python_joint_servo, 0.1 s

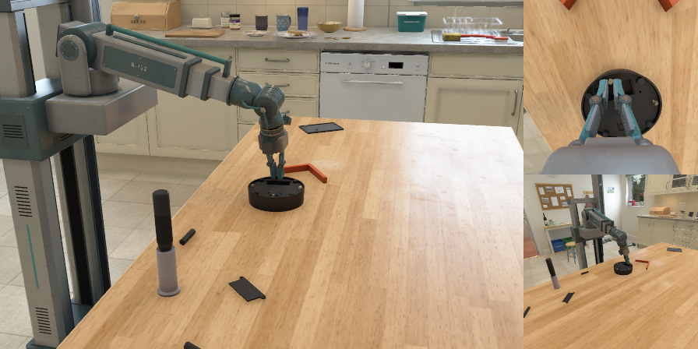R joints 2 76 38 38 15 -75 -87, 578 40 64, 3 26 -97, 99 -16 -1, 8. Torso joints 685. Base. Camera 947 -1537 674, -24 90 -36, 97 25 -2
arm.servo_j([0.037, 1.324, 0.038, 0.038, 0.270, -1.307, -1.515])
arm.gripper.move(0.008)
torso.move(0.685)
base.move(0.000, 0.000, 0.000)

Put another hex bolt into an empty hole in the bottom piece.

arm.servo_j([0.037, 1.315, 0.039, 0.039, 0.271, -1.298, -1.517])
arm.gripper.move(0.000)
